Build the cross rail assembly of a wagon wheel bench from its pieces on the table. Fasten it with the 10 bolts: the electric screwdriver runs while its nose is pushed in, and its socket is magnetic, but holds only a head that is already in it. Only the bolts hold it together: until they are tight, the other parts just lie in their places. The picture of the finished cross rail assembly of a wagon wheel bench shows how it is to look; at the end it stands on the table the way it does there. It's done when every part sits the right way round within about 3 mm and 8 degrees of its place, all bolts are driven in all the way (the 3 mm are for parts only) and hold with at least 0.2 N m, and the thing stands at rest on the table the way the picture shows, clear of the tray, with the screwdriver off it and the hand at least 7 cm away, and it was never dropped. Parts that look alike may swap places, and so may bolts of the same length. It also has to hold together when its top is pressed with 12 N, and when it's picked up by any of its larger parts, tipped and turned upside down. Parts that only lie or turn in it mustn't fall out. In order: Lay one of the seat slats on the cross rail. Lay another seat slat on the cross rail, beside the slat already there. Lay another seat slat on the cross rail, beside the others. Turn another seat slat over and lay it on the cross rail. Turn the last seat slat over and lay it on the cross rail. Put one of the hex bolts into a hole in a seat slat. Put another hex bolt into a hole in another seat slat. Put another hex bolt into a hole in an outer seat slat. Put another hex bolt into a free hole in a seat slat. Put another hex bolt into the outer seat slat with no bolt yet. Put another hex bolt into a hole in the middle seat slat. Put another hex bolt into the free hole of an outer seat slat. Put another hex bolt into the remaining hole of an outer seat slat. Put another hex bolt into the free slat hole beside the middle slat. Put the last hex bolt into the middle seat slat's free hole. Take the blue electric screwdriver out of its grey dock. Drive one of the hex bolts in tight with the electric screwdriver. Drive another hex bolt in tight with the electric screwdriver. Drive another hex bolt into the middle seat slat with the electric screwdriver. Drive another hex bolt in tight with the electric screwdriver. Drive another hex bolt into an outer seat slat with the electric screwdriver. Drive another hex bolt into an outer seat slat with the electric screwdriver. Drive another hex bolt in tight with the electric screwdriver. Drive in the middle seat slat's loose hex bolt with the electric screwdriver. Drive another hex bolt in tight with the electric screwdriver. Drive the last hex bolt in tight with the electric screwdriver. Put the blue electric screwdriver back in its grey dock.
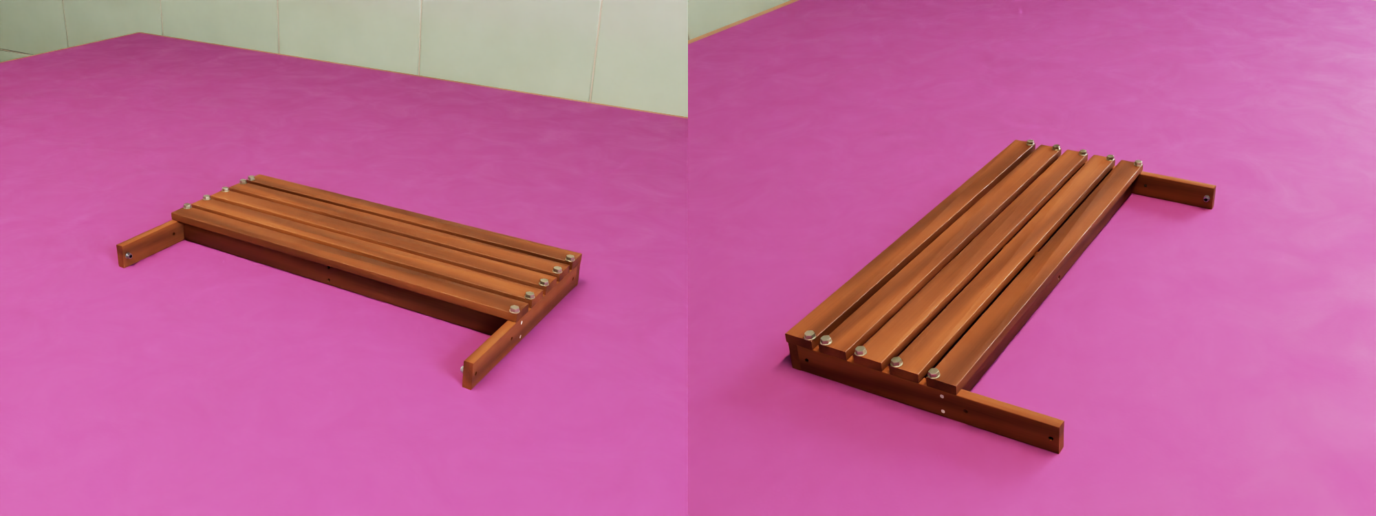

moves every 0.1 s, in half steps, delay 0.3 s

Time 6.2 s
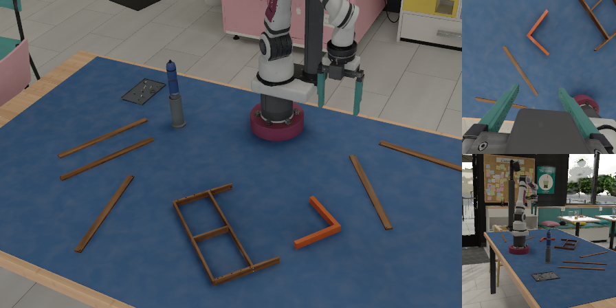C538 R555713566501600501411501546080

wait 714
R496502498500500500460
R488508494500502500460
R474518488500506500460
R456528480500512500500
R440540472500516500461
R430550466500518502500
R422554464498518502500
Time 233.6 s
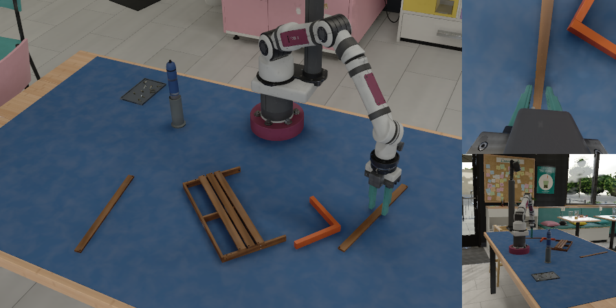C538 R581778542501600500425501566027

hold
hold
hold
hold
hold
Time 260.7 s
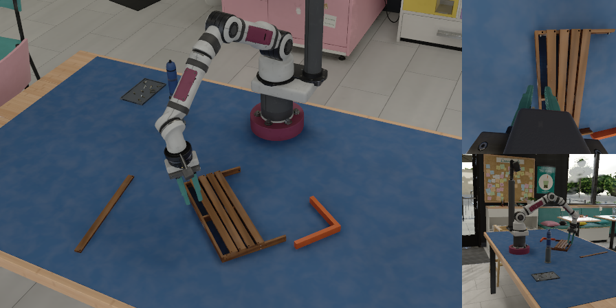C538 R455770553512599502597488519022

R418508566500528508500
R418506564502528508500
R416506564502526508500
R416508566502526508500
R420508564500526508500
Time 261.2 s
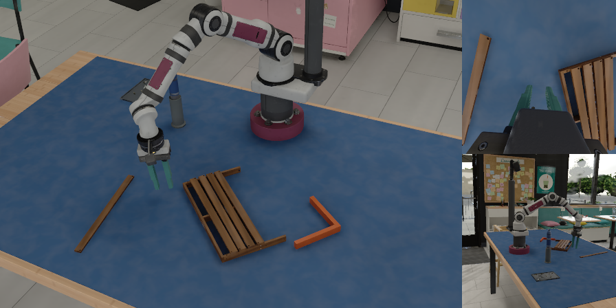C538 R433772570507600499600493494026

R424508560500524508500
R436512550502520508500
R452518536502516506500
R472520520
R488516510500504502500
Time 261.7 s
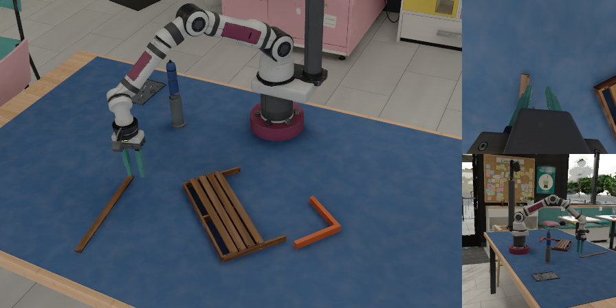C538 R412775587501600499596499471026

R496510502
hold
hold
hold
hold
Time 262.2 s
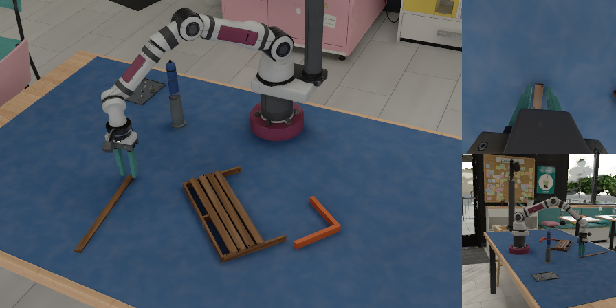C538 R409778589500600499595500468026

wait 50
R500502500502500502500
R500506500
R500508500
R500508500
R500508500
R500510500
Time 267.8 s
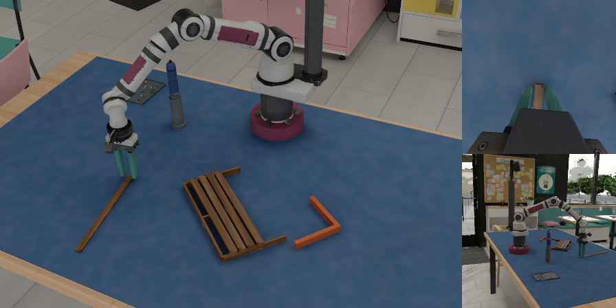C538 R409779588499600500595501468026

R500508500500500502473
hold
hold
hold
hold
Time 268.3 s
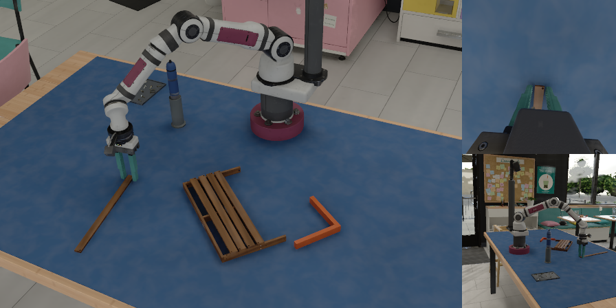C538 R409781588498600500595502468018

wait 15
R500494500502498498500
R498486500504494496500
R496468500510486494500
R492446502516478494500
R490420504524468494500
R488402504532462496500
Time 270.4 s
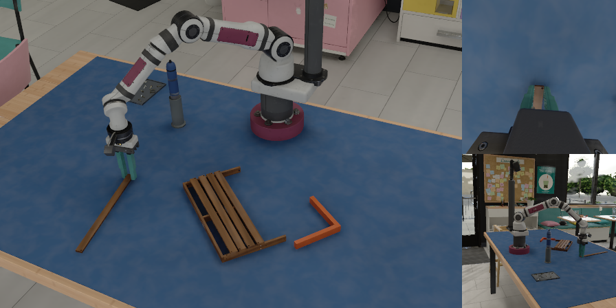C538 R409777588500600503596500473018

R486392502540458498500
R484388502542456500500
R484388502544456502500
R484386504546458506500
R484388504548458512500
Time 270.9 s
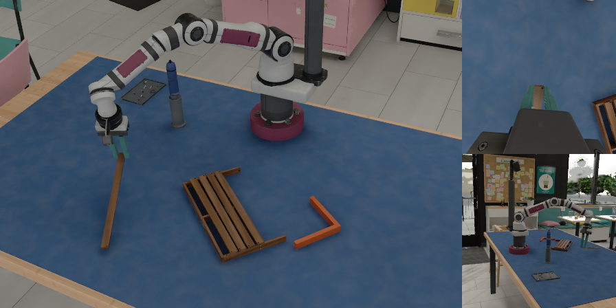C538 R405752589497595531600501508018

R482388504550458516500
R480390504552458522500
R478394506554460528500
R476404506554462532500
R476418504552466536500
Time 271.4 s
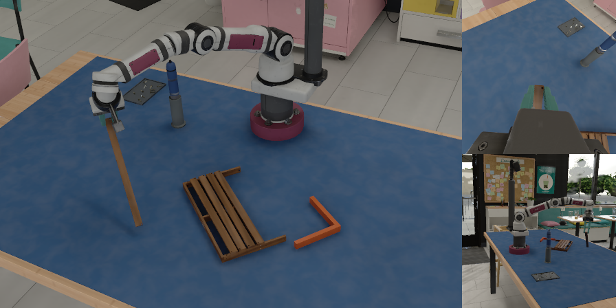C538 R401722590468572561589501546018

R476436502552472540500
R474454500552476542500
R476478500548482542500
R478500500542488540500
R484512498532492532500
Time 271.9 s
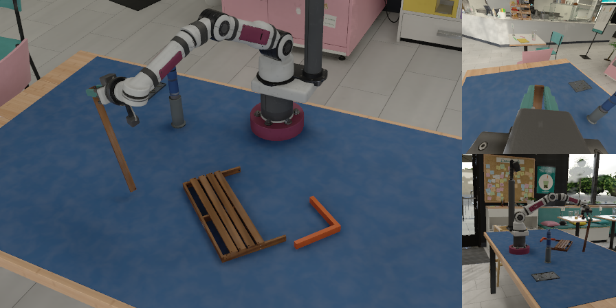C538 R395704591435528570574500568018

R488516500520496522500
R498514496510500512500
R510510488504500504500
R528510474
R542510460
